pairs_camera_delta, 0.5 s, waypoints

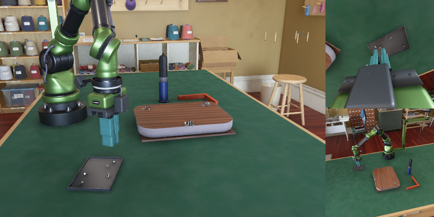R -127 75 715, 0 95 32, -38 30 -88, 10. Camera 375, -1 -95 -32

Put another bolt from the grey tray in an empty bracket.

position x=-42 y=+47 z=-21 rotation rx=-0.5 ry=-3.2 rz=-2.2
